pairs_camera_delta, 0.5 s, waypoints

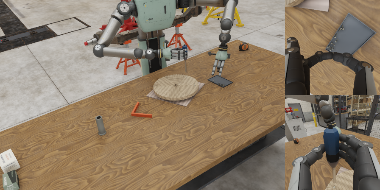R 281 -291 1885, 99 -6 -9, -5 55 -83, 25, tips 0 -23 145, 23 20 147, 0 20 146, -23 19 146. L 527 -158 1919, -6 94 33, 50 -26 83, 0, tips 0 9 128, 23 -84 143, 0 -5 131, -23 -78 145. Base. Camera 1801, -11 -84 -53

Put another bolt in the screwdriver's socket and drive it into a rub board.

R: position x=-21 y=+9 z=-37 rotation rx=+10.4 ry=+14.4 rz=+3.0 grip=-15 thumb thumb_x=+0 thumb_y=+31 thumb_z=-15 index index_x=+0 index_y=-18 index_z=-7 middle middle_x=+0 middle_y=-20 middle_z=-7 ring ring_x=+0 ring_y=-19 ring_z=-8 | L: position x=-52 y=-4 z=-1 rotation rx=-12.7 ry=+37.5 rz=+24.1 grip=+1 thumb thumb_x=+0 thumb_y=-6 thumb_z=-4 index index_x=+0 index_y=-5 index_z=-3 middle middle_x=+0 middle_y=+12 middle_z=-7 ring ring_x=+0 ring_y=+0 ring_z=+0 | base forward=+0 left=+0 turn_left=+0.0
